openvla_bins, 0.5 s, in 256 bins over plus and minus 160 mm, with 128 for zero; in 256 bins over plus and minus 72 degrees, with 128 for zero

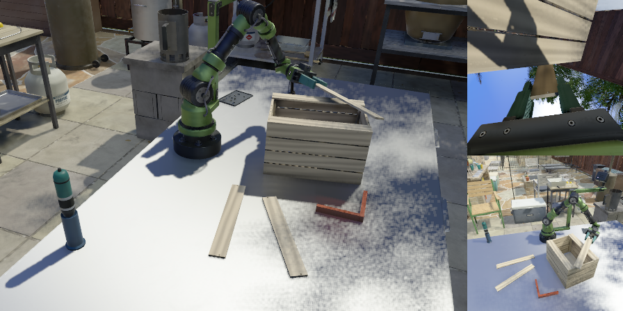R 295 -247 1456, 47 46 -75, 83 4 55, 42. Camera 745, 3 -86 -51

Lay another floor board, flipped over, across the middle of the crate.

129 118 123 87 89 192 88
